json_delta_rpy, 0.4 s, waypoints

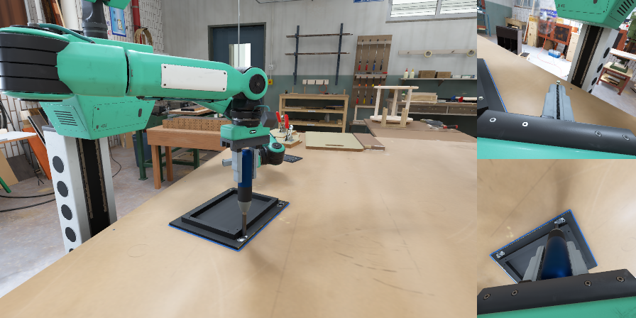R 646 -112 170, 0 0 -100, -42 -91 0, 34. L 411 217 79, -70 -70 -9, -71 71 1, 2. Base. Camera 913 -687 391, -43 86 -28, 90 44 0

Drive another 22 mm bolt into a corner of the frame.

{"right": {"position": {"x": 0.1, "y": -0.5, "z": -4.8}, "rotation": {"roll": 0.4, "pitch": 0.0, "yaw": -0.1}, "grip": 0.00}, "left": {"position": {"x": -0.3, "y": -11.9, "z": 0.3}, "rotation": {"roll": -2.0, "pitch": 1.2, "yaw": -0.1}}, "base": {"forward": 0.1, "left": -0.1, "turn_left": 0.0}}
